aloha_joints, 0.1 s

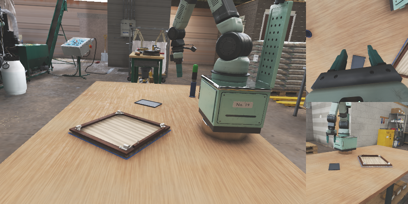R joints 47 24 -8 130 -6 34 -40, 173 -314 208, -16 3 -99, 18 98 0, 62. Camera 373 879 396, -4 -96 -29, -100 3 5
[0.826, 0.413, -0.140, 2.268, -0.107, 0.589, -0.693, 0.66]

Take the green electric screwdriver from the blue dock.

[0.960, 0.415, -0.137, 2.197, -0.111, 0.618, -0.864, 0.66]
